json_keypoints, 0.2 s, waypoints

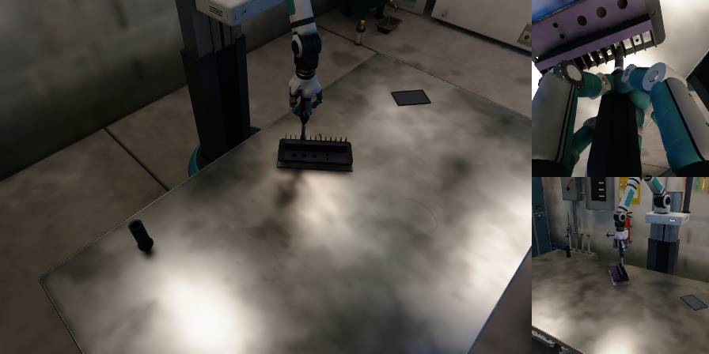R 538 -141 200, 0 5 -100, -81 58 3, 19, tips 0 -19 143, 9 -13 141, 15 1 139, 7 18 138, -22 15 139. Base. Camera 1103 -917 973, -45 47 -76, 73 69 -1
{"arm": {"points": [538.5, -147.3, 319.7, 554.3, -152.5, 199.3, 522.3, -129.5, 200.5], "thumb": [0.0, -18.5, 143.1], "index": [9.0, -13.2, 140.8], "middle": [15.4, 0.8, 139.3], "ring": [7.2, 17.7, 138.4], "little": [-21.8, 15.1, 138.8]}, "base": [0.0, 0.0, 0.000]}

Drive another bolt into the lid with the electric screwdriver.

{"arm": {"points": [537.5, -147.3, 314.1, 547.1, -148.2, 193.9, 527.2, -133.9, 194.7], "thumb": [0.0, 7.5, 124.1], "index": [-19.0, 1.9, 113.9], "middle": [-9.1, -10.1, 120.3], "ring": [1.2, -8.3, 126.9], "little": [20.1, -17.9, 112.0]}}
